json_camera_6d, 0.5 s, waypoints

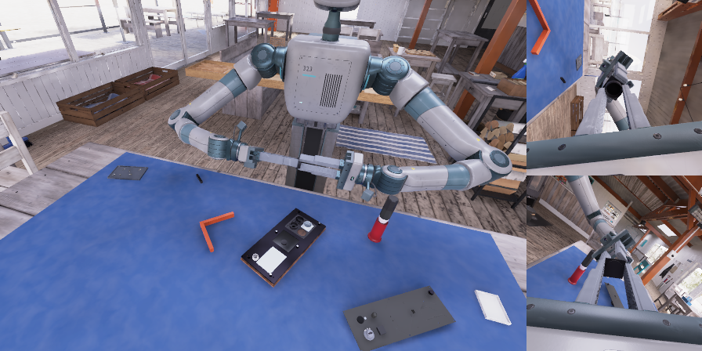R 99 -41 779, 96 21 -19, -22 10 -97, 35. L 125 -40 778, -96 -21 20, -3 -62 -78, 30. Base. Camera 726, 4 -79 -61
{"right": {"position": [0.099, -0.041, 0.779], "rotation": [0.180, -0.973, -0.144, -0.217, 0.103, -0.971], "gripper": 0.035}, "left": {"position": [0.125, -0.040, 0.778], "rotation": [-0.283, 0.757, -0.589, -0.026, -0.619, -0.785], "gripper": 0.030}, "base": [0.000, 0.000, 0.000]}

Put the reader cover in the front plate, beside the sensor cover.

{"right": {"position": [0.099, -0.041, 0.779], "rotation": [0.182, -0.974, -0.137, -0.217, 0.096, -0.972], "gripper": 0.053}, "left": {"position": [0.125, -0.040, 0.778], "rotation": [-0.283, 0.757, -0.588, -0.027, -0.620, -0.785], "gripper": 0.000}, "base": [0.000, 0.000, 0.000]}
